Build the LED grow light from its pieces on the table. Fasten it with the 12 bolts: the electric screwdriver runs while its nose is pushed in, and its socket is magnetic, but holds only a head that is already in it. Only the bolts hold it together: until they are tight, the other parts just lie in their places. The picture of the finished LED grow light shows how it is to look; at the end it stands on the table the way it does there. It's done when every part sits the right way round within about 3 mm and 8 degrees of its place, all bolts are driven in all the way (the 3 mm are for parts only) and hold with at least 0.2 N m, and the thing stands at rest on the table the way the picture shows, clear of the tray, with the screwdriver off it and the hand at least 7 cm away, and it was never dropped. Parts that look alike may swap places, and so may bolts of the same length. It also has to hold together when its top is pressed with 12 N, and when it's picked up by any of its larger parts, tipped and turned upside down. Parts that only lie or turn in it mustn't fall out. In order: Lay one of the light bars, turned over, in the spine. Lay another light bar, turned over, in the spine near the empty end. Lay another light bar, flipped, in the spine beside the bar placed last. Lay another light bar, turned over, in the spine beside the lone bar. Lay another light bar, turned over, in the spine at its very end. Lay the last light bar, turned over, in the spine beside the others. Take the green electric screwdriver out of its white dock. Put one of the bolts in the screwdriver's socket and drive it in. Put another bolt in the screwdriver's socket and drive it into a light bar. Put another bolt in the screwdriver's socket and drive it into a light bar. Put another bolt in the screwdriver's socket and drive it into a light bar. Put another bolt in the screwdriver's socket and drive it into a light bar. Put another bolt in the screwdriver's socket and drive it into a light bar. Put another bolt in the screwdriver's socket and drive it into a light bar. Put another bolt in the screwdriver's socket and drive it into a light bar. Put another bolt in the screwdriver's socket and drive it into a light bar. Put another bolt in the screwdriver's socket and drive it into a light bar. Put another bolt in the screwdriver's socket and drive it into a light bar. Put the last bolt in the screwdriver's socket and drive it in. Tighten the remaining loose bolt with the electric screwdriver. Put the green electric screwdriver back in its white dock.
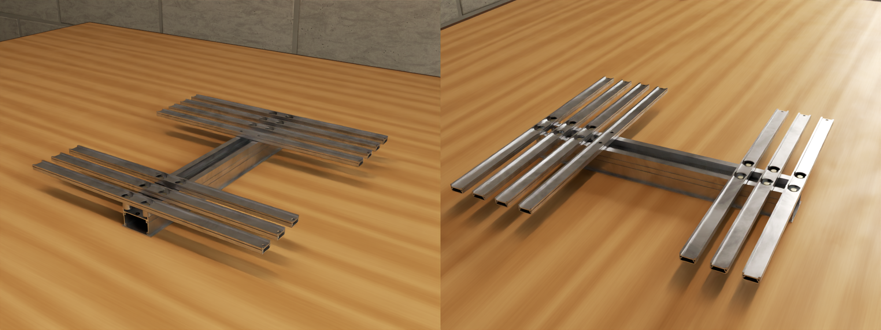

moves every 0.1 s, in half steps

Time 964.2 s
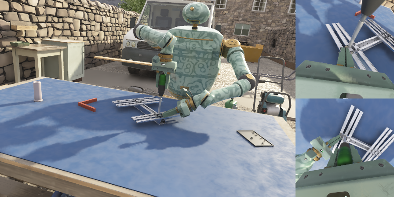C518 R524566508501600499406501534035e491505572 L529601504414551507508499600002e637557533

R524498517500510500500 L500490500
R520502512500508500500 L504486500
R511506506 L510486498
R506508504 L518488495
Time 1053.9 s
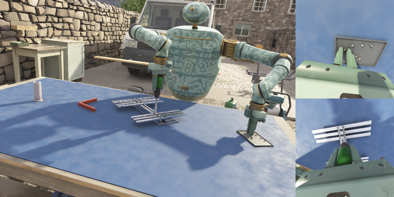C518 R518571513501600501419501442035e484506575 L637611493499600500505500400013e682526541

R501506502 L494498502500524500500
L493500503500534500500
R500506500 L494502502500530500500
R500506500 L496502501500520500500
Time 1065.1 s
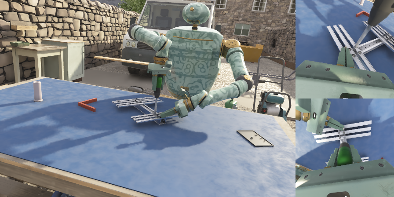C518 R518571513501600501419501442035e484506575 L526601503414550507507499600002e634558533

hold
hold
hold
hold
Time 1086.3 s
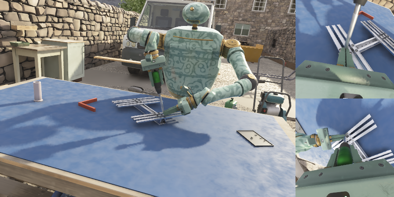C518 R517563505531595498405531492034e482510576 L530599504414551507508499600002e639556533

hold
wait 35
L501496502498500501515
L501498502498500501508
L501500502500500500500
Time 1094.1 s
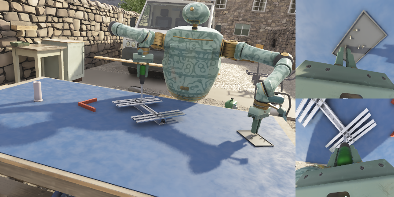C518 R498566558506600495400505493034e448505615 L640608491500600500418500443009e684526543

hold
hold
hold
hold
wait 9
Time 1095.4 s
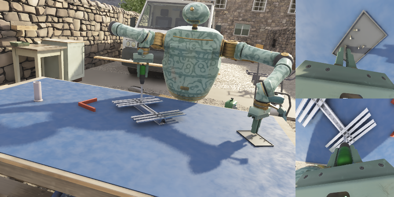C518 R498566558506600495400505493034e448505615 L640608491500600500418500443009e684526543

hold
hold
hold
hold
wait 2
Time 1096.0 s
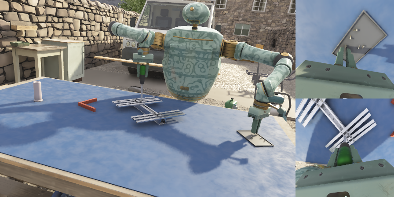C518 R498566558506600495400505493034e448505615 L640608491500600500418500443009e684526543

hold
R501502502
R501508502501500502500 L500500500
R503508501 L500504500
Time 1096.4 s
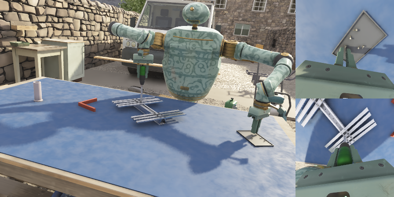C518 R498567558505600495400505493034e448505615 L640609491500600500418500443009e684526543

R502504499 L498508501
R502502499 L499508503
R500500500503500501500 L501508502
L500506500
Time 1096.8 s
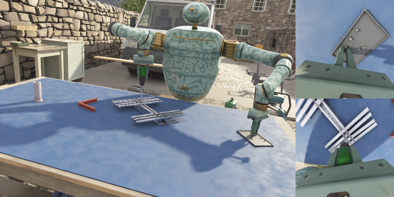C518 R498568558504600496400504493034e449505614 L640611491500600501418500443009e684527542

R502500499 L500504500
hold
R502498499 L501500502500500500503
R504498499501500502500 L500500500500500500503
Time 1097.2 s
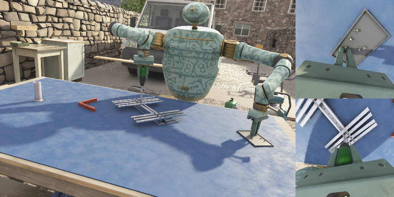C518 R498569558504600497400504493034e449505613 L640611491500600501418500443012e684527542

R503498497 L500498500500500500496
R503498497
R502498499 L501498502500500500495
R503498501
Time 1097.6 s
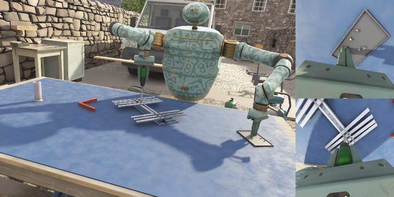C518 R499569557504600497400503493034e450505612 L640611491500600501418500443002e684527542

R504498499503500501500
R504498499
R503498503
R500498504
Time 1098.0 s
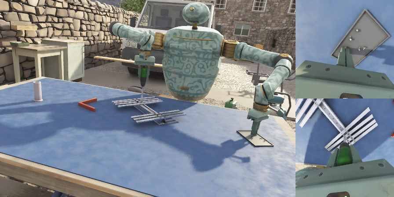C518 R499569557503600498400503493034e450505610 L640611491500600501418500443002e684527542

R497498503
R498498501503500501500
R499498496
R500498496
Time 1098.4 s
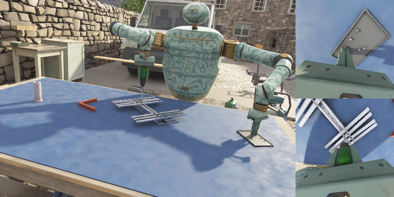C518 R499569557503600500400502493034e451505610 L640611491500600501418500443002e684527542

R504498499
R504500500
R503500501501500502500
hold
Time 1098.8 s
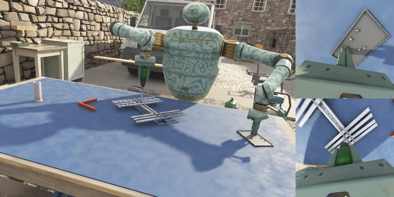C518 R499569556502600500400502493035e451504609 L640611491500600501418500443002e684527542

hold
hold
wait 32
R500500500 L500496500
R500502500 L500492500
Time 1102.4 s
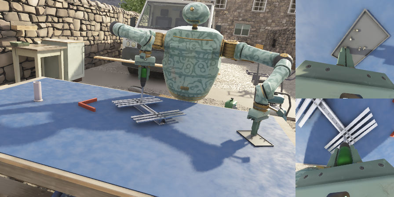C518 R499569556502600500400502493034e451504609 L640611491500600501418500443002e684527542

R501506502 L498478501
R501510502 L496458501501502502500
L488444507501506504500
R500508500 L469442514502516506500
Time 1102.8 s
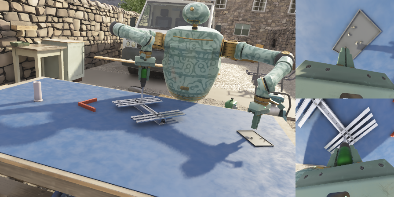C518 R500570556501600500400501493035e451505609 L639603492498600501417499445002e685524543

L444454522502530512500e497480497
L415472531503542518500
L399486539502552523500
L394496541501556525500
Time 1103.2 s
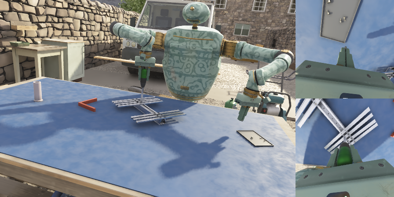C518 R500570556501600500400501493034e451505609 L620596499486599505404487476002e683522541

L390500543498556529500
L390500543494554528500
L390500543492554529500
L389498541490554530500e463514478
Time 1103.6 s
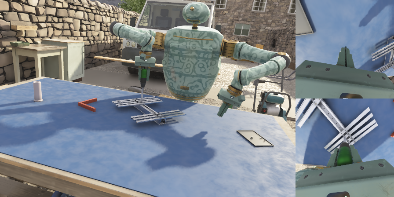C518 R500570556501600500400501493034e451505609 L600596507471595509405470512002e677525537

L391500540488554530500
R500506500 L389500541484552532500
L390500543483550532500
L392498542481550533500
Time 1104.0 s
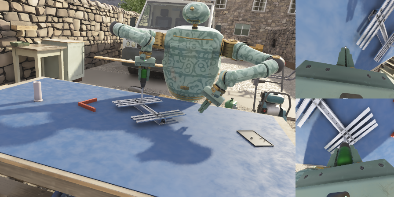C518 R500571556501600500400501493034e451505608 L574596517454587514429454554002e668530532

L392498542479550534500
L394498541477546535500
R501506502 L392498542475544535500e443530486
L392498542473542534500
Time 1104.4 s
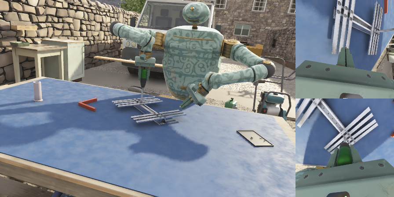C518 R500571556501600500400501493034e451505608 L551596526439577519465453581002e656537529

L391498540471542535500
L391498540467540536500
R501506502 L394498541467538536500
L392496542465536537500
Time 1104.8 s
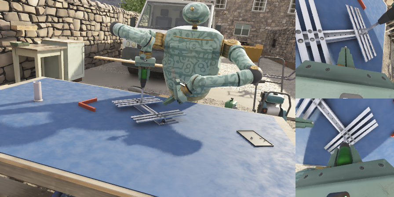C518 R500571556501600500400501493034e451505609 L529596535427565523503470595002e641545528

L397498540465532537500
R500506500 L405502537466528535500
L423508528470522529500
L449518518479514519500
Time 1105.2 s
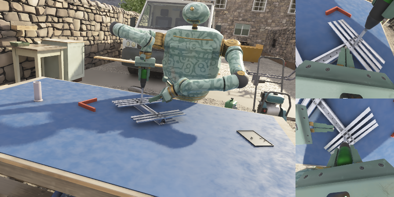C518 R500571556501600500400501492034e451505608 L512596542419554524524493597002e626553532

L471528509489506511500
L490530502496502506500
L498526501
L501516497
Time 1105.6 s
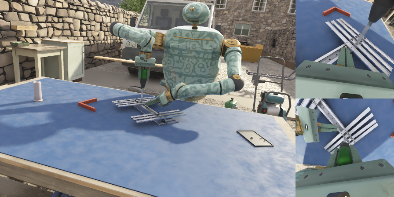C518 R500571556501600500400501493034e451505608 L508603543417550525528499596002e623559535

L500508500
hold
hold
hold
L500502500499500498500
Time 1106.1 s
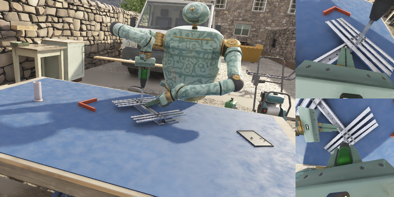C518 R500571556501600500400501493034e451505608 L508603543417550524528499596002e623559535

hold
hold
hold
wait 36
R500500500
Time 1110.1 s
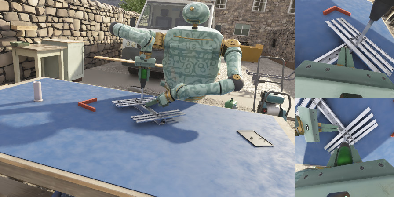C518 R500571556501600500400501493034e451505608 L508603543417551524528499596002e623559535

R500496500
R500494500
R500492500
R501488502
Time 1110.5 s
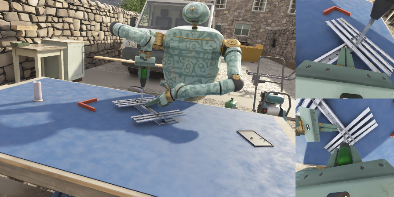C518 R500570556502600500400502493034e451505609 L508603543417551524528499596002e623559535

R501476502
R502460499
R503444497498502501500
R507434495496510501500 L503498501
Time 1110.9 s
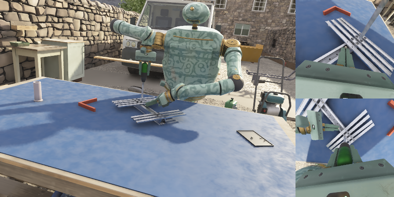C518 R500561556501600499400501494034e452501610 L508603543417551524528499596002e623559535

R513436490494520500500e511466500 L503492501
R524452480489530500500 L500484500
R530472473487538499500 L500480500501500504500
R530490473484540498500 L502480499504500511500
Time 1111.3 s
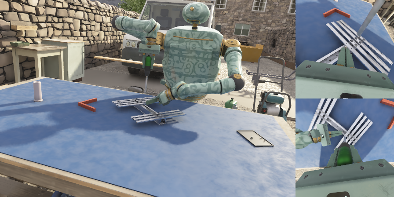C518 R505552551500600490402502518034e454496608 L508600543417549525528499596002e624558534

R526502479486534497500 L503480501506500521500
R518510486493522498500 L501478504507500529500
R510514492496510500500 L503478501508500531500
R504512499 L504484499507500523500
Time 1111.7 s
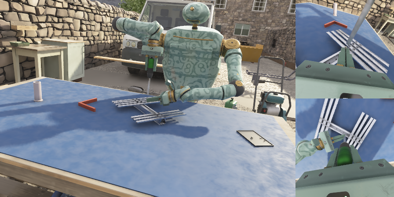C518 R508555549500599485405504532034e456498604 L509596543410533527528499596002e628567540

R501506502 L502492499505500513500
R499502503 L501494502
L501498502501500502500
hold
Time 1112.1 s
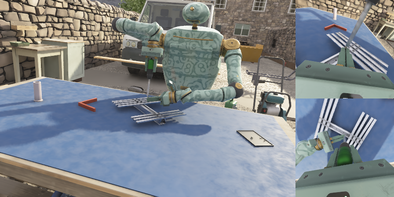C518 R508556549500599485405504532034e455499604 L509595543408527527528499596002e629571543

hold
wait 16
R500498500500502500500
R502500499
R501504497500504500500
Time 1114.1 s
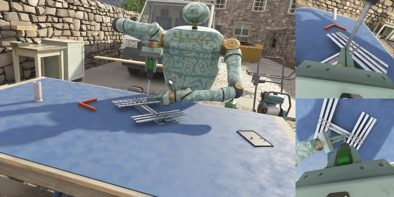C518 R508556548500599485406504532034e455499604 L509595543408527527528499596002e629571543

hold
R500502500
hold
R502498499
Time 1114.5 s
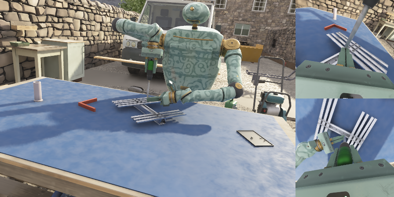C518 R508557548499599485406505534034e456499604 L509595543408527527528499596002e629571543

hold
R501498497502500499500
R499498492506500498500
R498498488508500499500
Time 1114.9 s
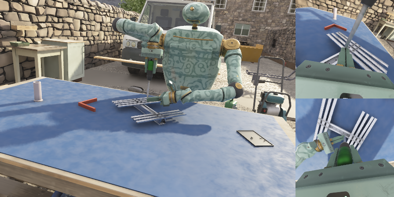C518 R508557547500599489406504534035e456499602 L509595543408527527528499596002e629571543

R499496487510500498500
R501498487511500500500
R501498487511500500500
R500500489510500498500
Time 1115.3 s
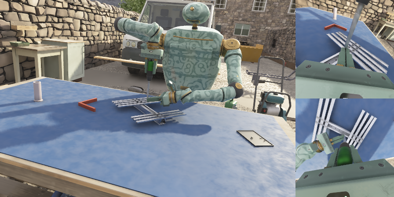C518 R508557543500600498406501534034e460498598 L509595543408527527528499596002e629571543

R500500494
hold
hold
hold
hold
L501496502
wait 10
R500500500500498500500
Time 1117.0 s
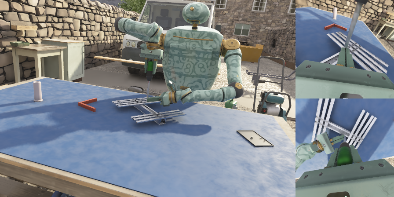C518 R508557543501600499406501534034e461498597 L509595543408528527528499596002e629571543

R500500500499486498500
R501500502499472498500
R501500502497464499500
R501498502498462501500
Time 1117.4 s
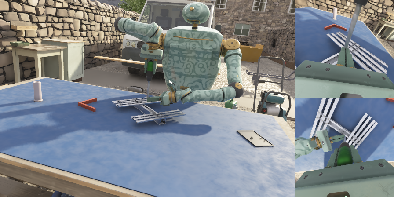C518 R508557543501600499402501521035e460498597 L509595543408527527528499596002e629571543

R500498500500462500500
R500498500500460500500
R500498500500460500500
R501498502498460501500
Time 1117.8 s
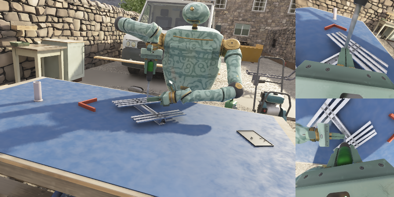C518 R507557543502600500401502488035e461497597 L509595543408527527528499596001e629571543

R501498502498462501500
R500498500500462500500
R500498500500462500500
R501498502498462501500
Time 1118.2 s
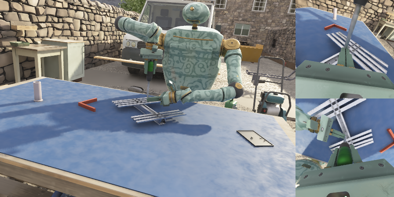C518 R507557543502600501408502460035e461497597 L509595543408527527528499596001e629571543

R501498502498462501500
R500498500500468500500
hold
R501498502500500500500
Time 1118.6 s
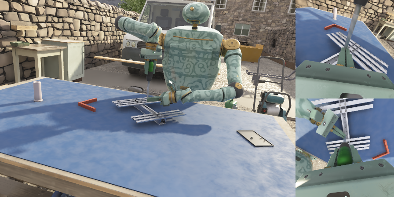C518 R507557542502600501419502441035e461496598 L509595543408527527528499596002e629571543

R501498502
hold
hold
hold
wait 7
